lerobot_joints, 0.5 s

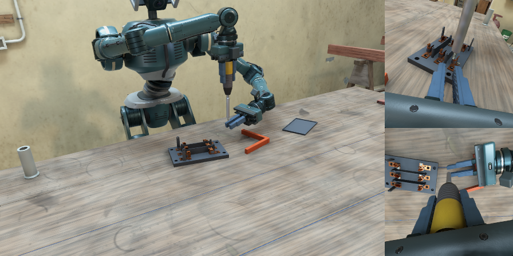R joints 100 -10 -81 63 -84 100 -117, 451 118 255, -1 0 -100, -18 98 0, 35. L joints 21 48 -37 94 -52 52 -86, 449 128 72, 17 -96 -22, -98 -17 0, 13. Torso joints 339. Base. Camera 1364 -434 529, -84 37 -40, 43 90 -6
{"right_j1.pos": 99.5, "right_j2.pos": -9.5, "right_j3.pos": -81.4, "right_j4.pos": 62.6, "right_j5.pos": -84.5, "right_j6.pos": 100.5, "right_j7.pos": -116.8, "right_grip.pos": 31, "left_j1.pos": 20.9, "left_j2.pos": 48.0, "left_j3.pos": -37.4, "left_j4.pos": 94.4, "left_j5.pos": -52.0, "left_j6.pos": 52.0, "left_j7.pos": -86.4, "left_grip.pos": 12, "t1.pos": 339.1, "forward.pos": 0.0, "left.pos": 0.0, "turn_left.pos": 0.0}

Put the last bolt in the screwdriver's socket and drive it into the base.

{"right_j1.pos": 98.8, "right_j2.pos": -2.1, "right_j3.pos": -81.4, "right_j4.pos": 68.7, "right_j5.pos": -84.5, "right_j6.pos": 100.8, "right_j7.pos": -118.2, "right_grip.pos": 18, "left_j1.pos": 19.0, "left_j2.pos": 51.0, "left_j3.pos": -34.7, "left_j4.pos": 94.4, "left_j5.pos": -49.1, "left_j6.pos": 54.7, "left_j7.pos": -88.2, "left_grip.pos": 12, "t1.pos": 339.2, "forward.pos": 0.1, "left.pos": 0.0, "turn_left.pos": 0.0}
